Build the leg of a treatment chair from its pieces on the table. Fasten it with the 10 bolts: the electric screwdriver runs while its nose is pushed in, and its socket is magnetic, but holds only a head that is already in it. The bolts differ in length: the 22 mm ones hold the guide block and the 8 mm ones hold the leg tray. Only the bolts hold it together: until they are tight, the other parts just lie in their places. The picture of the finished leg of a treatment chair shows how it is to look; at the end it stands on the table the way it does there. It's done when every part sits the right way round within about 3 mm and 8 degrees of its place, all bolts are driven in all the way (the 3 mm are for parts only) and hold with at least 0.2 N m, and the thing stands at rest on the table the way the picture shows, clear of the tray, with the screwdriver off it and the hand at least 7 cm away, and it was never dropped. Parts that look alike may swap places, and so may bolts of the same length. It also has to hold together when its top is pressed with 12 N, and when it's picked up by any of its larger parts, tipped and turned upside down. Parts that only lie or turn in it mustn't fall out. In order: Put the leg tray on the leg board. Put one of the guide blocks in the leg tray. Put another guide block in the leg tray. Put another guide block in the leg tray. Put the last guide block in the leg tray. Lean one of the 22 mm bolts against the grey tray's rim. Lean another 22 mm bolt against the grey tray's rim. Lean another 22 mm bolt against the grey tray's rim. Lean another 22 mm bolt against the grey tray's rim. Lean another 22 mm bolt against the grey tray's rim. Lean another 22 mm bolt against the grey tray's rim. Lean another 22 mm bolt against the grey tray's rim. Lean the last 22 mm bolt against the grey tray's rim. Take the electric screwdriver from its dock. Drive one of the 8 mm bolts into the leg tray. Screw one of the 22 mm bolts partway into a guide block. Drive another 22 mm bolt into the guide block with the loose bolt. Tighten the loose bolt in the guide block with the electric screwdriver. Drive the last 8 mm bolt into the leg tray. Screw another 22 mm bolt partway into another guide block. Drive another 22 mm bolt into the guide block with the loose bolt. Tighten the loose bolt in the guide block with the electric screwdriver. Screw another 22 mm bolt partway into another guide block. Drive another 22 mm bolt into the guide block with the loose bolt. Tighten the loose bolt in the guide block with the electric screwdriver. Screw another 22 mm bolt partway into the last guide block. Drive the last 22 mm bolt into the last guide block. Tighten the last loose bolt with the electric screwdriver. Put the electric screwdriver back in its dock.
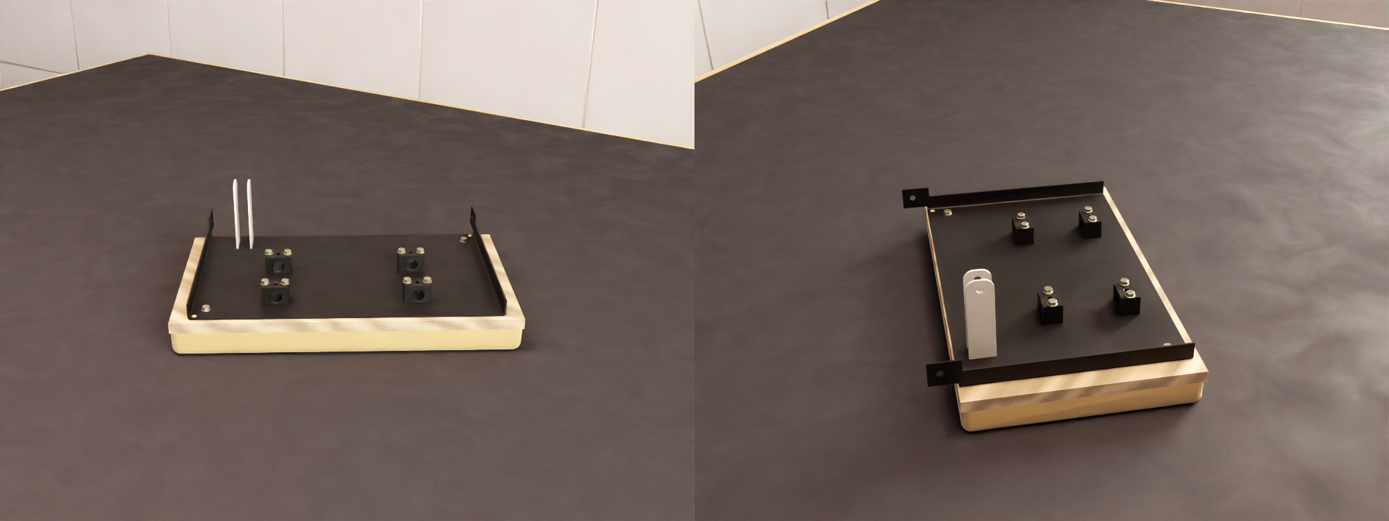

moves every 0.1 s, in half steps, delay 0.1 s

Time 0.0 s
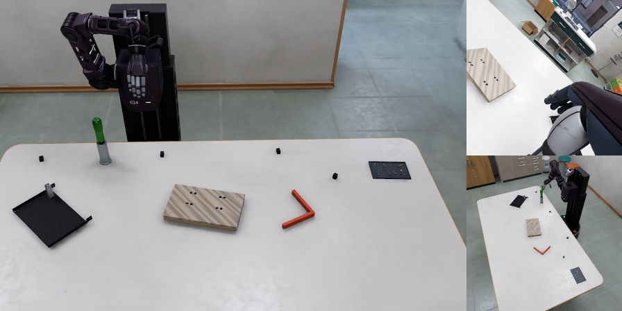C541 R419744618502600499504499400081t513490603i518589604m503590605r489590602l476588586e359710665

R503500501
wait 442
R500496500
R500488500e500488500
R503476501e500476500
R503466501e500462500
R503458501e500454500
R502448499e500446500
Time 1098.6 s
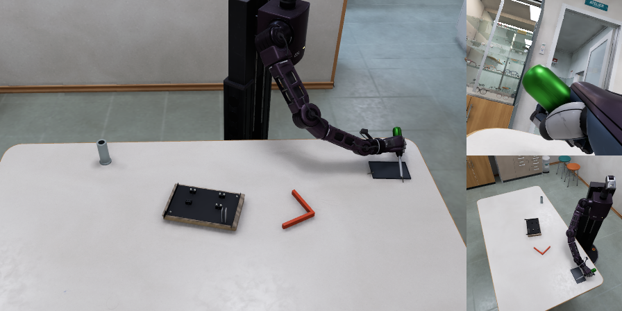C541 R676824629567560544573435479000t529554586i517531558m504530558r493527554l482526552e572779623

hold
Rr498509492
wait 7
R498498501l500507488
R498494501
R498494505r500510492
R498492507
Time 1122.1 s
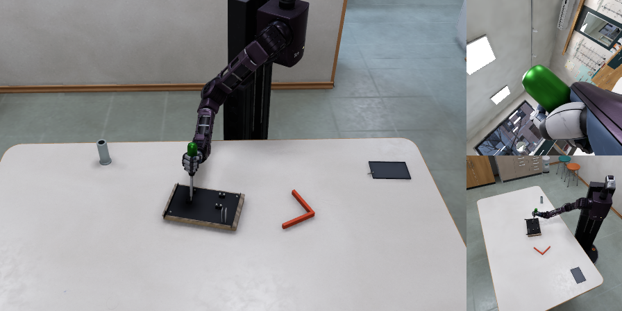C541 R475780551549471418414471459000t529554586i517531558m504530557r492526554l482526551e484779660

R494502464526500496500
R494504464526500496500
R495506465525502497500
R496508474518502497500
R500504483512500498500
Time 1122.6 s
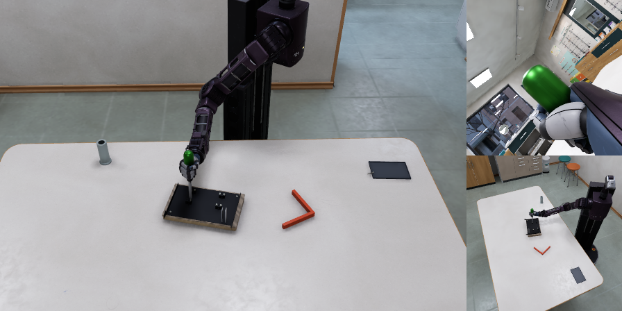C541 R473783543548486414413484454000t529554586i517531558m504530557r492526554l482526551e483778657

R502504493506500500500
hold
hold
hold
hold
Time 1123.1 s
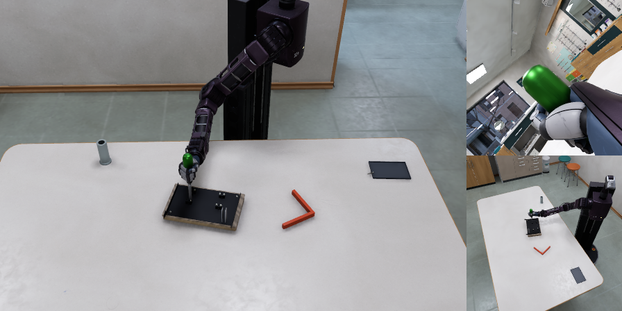C541 R473784541548488413413486454000t529554586i517531558m504530557r492526554l482526551e483777655

hold
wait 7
R504498500m500510492
R504500500r500510493
R504502499
Rl499508489
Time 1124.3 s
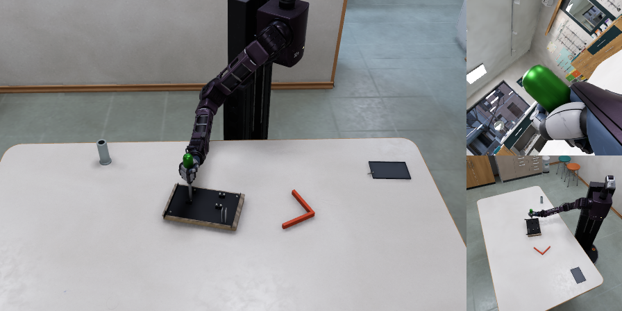C541 R473784541548488413412486454000t529554586i517531558m505530557r493527554l482526551e483778655

R504502500
R503502501i500508489
R503500501
Rr498509492
Rm500510493l500508489
hold
R503498501
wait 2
Rl501508488
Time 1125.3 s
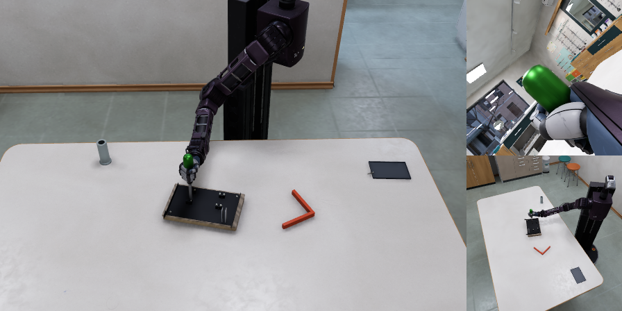C541 R473784541548488413413486454000t529554586i517531558m505530557r492526554l482526552e483778655

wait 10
Rm499510492
hold
hold
R503502501i501508488
R502504499
R504506499
hold
R504506499
Rr500509492
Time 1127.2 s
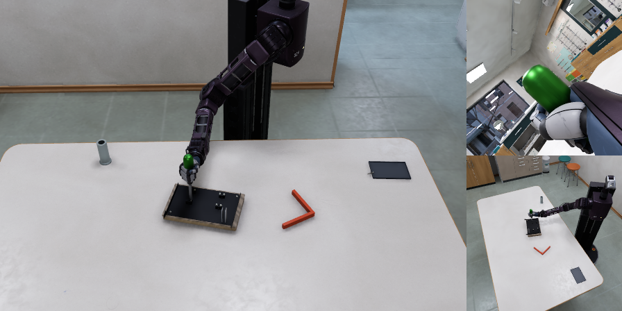C541 R473785541548489413413486454000t529554586i517531557m504530557r492526554l482526551e483777654

hold
R503506501l500508489
hold
R500506500
Rm500510493
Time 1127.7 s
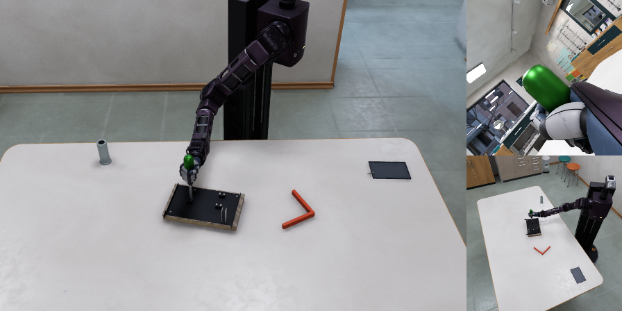C541 R474785541548489413413486454000t529554586i517531557m504530557r493526554l482526551e483778654

Rr498510492
R503506501
hold
hold
R503506501
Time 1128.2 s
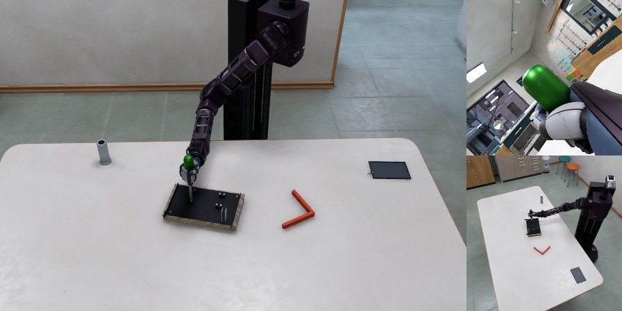C541 R474785541548489413413486454000t529554586i517531557m505530557r492526554l482526552e483778654

R503506503i500508488
R501506504
hold
R498506501r499510493
hold
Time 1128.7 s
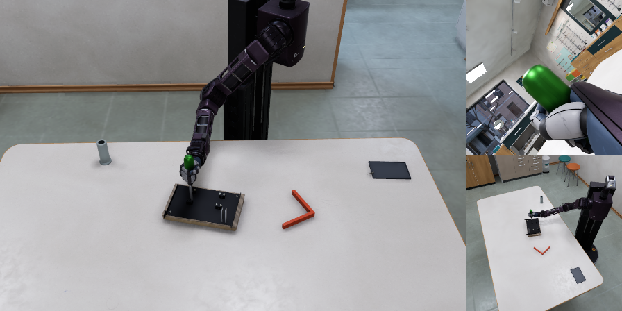C541 R474785541548489413413486454000t529554586i517531557m505530557r492526554l482526552e483778654

hold
R503506501
hold
Rr499509492l499507489
hold
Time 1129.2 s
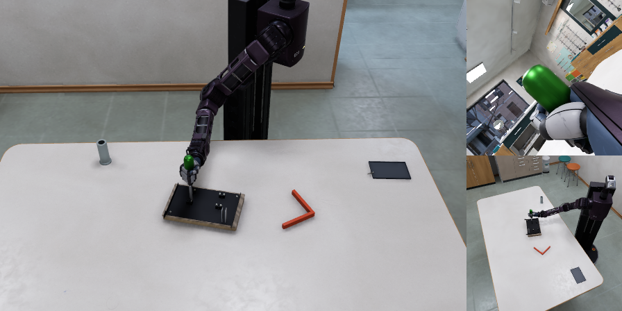C541 R474785541548489413413486454000t529554586i517531557m505530557r492527554l482526552e483778654

hold
hold
hold
R501506502
Rl500508488
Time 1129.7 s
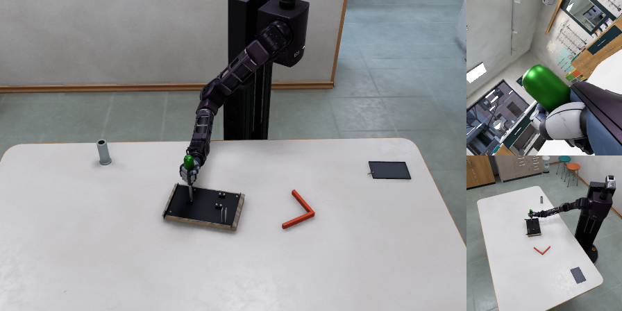C541 R474785541548489413413486454000t529554586i517531557m505530557r492527554l481526552e483778654

hold
Rl501508488
hold
hold
hold
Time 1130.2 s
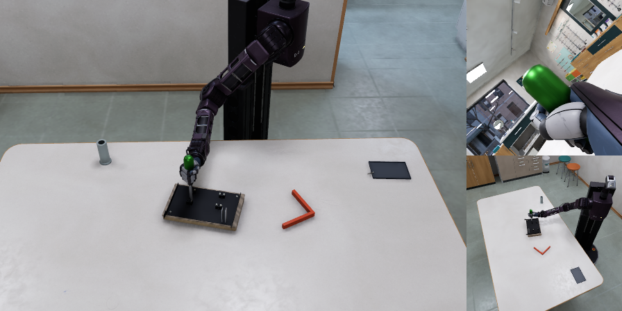C541 R474785541548489413413486454000t529554586i517531557m505530557r492527554l482526551e483778654

hold
hold
hold
hold
hold
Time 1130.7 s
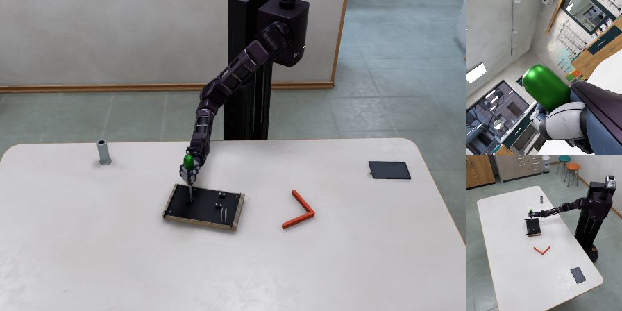C541 R474785541548489413413486454000t529554586i517531557m505530557r492527554l482526551e483778654

hold
hold
hold
Rm500510492
hold
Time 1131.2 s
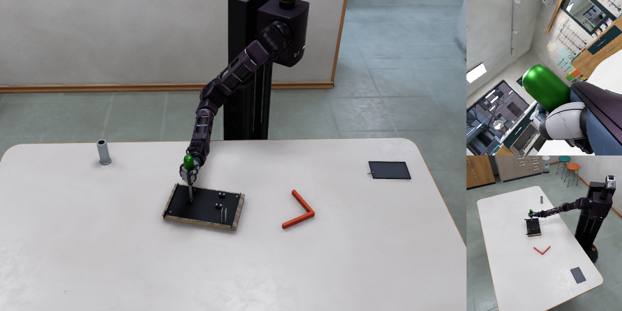C541 R474785541548489413413485454000t529554586i517531557m505530557r493527554l482526551e483778654

R502506499r498509492
R501506497
R504506499
hold
R506508504
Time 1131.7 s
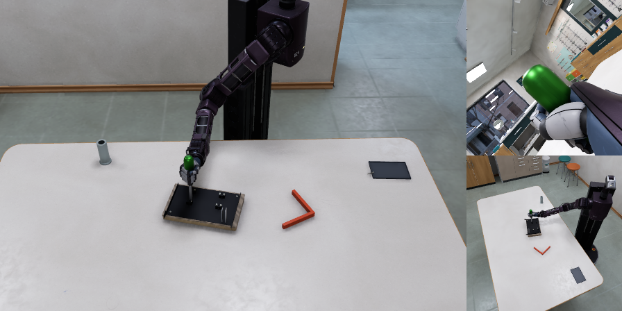C541 R474785540548489413413485453000t529554586i517531557m505530557r492526554l482526551e483777653

R504506505
R502506506m499510493
R500506504
Rr499510492
R499506503
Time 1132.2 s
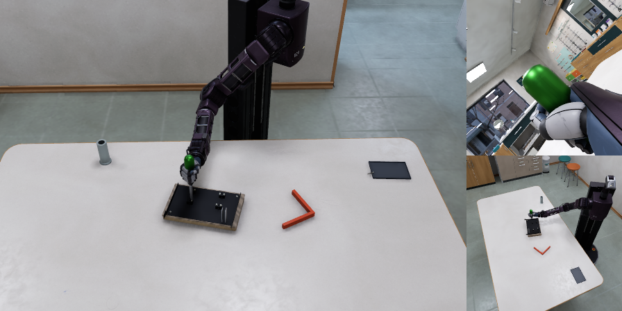C541 R474785541548489413413485453000t529554586i517531557m504530557r492526554l482526551e484778654

R497506503
hold
R498508501
R497506499
hold
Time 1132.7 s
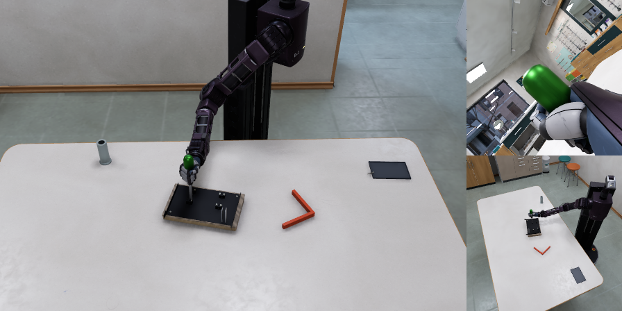C541 R473785541548489413413486454000t529554586i517531557m504530557r492526554l482526551e483777654

R499506498
R501508497r499510492
R504506499i501508489l500508489
R503506503
R504506505
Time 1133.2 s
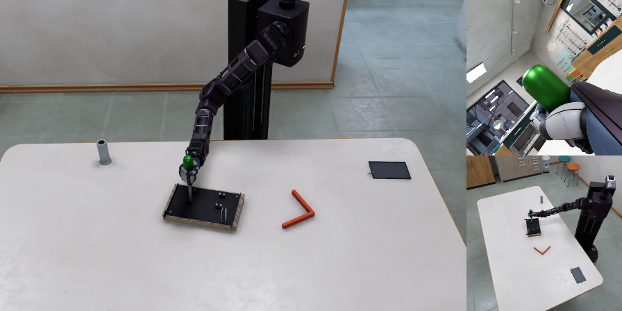C541 R473785540548489413413486453000t529554586i517531557m504530557r492526554l482526551e483777653

hold
hold
R501508502
hold
Rm500510492
